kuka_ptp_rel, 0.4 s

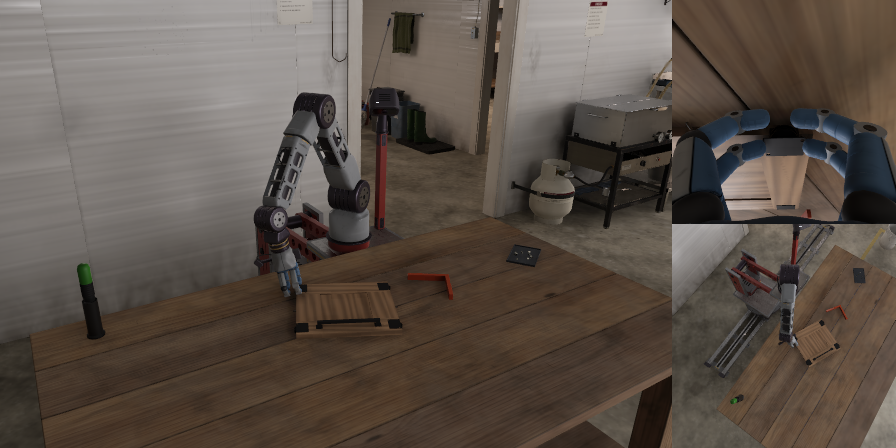R joints 59 28 113 17 47 135, 608 -374 12, 10 22 -97, -90 44 0, 18, tips 18 -20 128, 18 14 128, -18 27 131, -18 -27 131. Torso joints 250. Base. Camera 2023 -1037 881, -80 46 -38, 50 87 0

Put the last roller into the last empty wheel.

PTP_REL {A1 0.01, A2 0.14, A3 -0.01, A4 0.03, A5 -0.13, A6 -0.06}
